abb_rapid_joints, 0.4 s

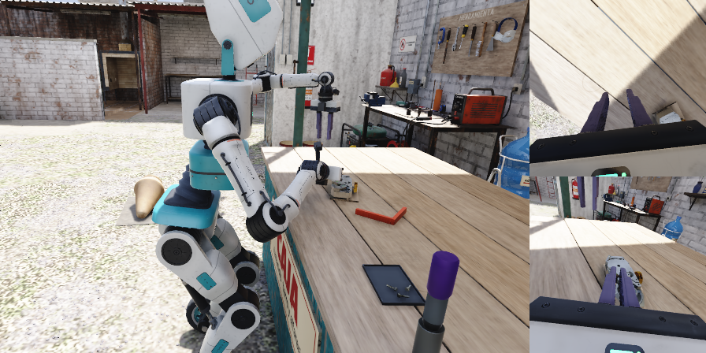R joints 30 32 -56 117 -142 32 3, 462 79 87, 47 83 -31, 87 -48 5, 8. L joints 115 65 -108 90 -82 93 78, 478 417 166, 5 2 -100, 81 -59 3, 39. Torso joints 272. Base. Camera 166 -1172 479, 2 95 -31, 100 -2 3
T_ROB_R: MoveAbsJ [29.8,31.8,-55.6,117.0,-141.9,32.4,2.8], vmax, fine, tool0;
T_ROB_R: g_MoveTo 8.1;
T_ROB_L: MoveAbsJ [115.3,65.3,-108.1,90.3,-81.7,93.0,77.8], vmax, fine, tool0;
T_ROB_L: g_MoveTo 38.9;
Set_torso [272.4];
Set_base [0.0,0.0,0.0];

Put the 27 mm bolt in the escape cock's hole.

T_ROB_R: MoveAbsJ [29.6,32.0,-55.8,116.8,-141.8,32.1,2.6], vmax, fine, tool0;
T_ROB_R: g_MoveTo 0.2;
Set_base [0.0,0.1,0.0];
